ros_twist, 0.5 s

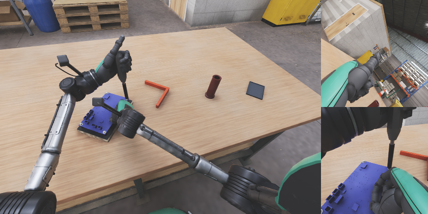R 533 25 32, 31 53 -79, 87 -50 0, 0, tips 17 42 105, 20 51 106, 6 45 62, -10 43 56, -22 42 51. L 580 -96 237, -34 -93 12, -93 32 -17, 0, tips 67 -95 80, 21 -38 72, 5 -33 68, -11 -31 67, -29 -43 74. Base. Head -18 42. Camera 140 -26 517, 61 -23 -76, -31 -95 4

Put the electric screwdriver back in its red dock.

right_twist: {linear: {x: 0.000, y: 0.000, z: 0.000}, angular: {x: 0.00, y: 0.00, z: 0.00}}
right_gripper: {position: 0.000}
right_thumb: {thumb_x: 0.000, thumb_y: 0.000, thumb_z: 0.000}
right_index: {index_x: 0.000, index_y: 0.000, index_z: 0.000}
right_middle: {middle_x: 0.000, middle_y: 0.000, middle_z: 0.000}
right_ring: {ring_x: 0.000, ring_y: 0.000, ring_z: 0.000}
right_little: {little_x: 0.000, little_y: 0.000, little_z: 0.000}
left_twist: {linear: {x: -0.002, y: 0.000, z: 0.005}, angular: {x: 0.00, y: 0.00, z: 0.00}}
left_gripper: {position: 0.000}
left_thumb: {thumb_x: 0.000, thumb_y: 0.000, thumb_z: 0.000}
left_index: {index_x: 0.000, index_y: 0.000, index_z: 0.000}
left_middle: {middle_x: 0.002, middle_y: 0.001, middle_z: -0.002}
left_ring: {ring_x: 0.000, ring_y: 0.000, ring_z: 0.000}
left_little: {little_x: 0.000, little_y: 0.000, little_z: 0.000}
cmd_vel: {linear: {x: 0.000, y: 0.000}, angular: {z: 0.000}}
head: {pan: 0.00, tilt: 0.00}
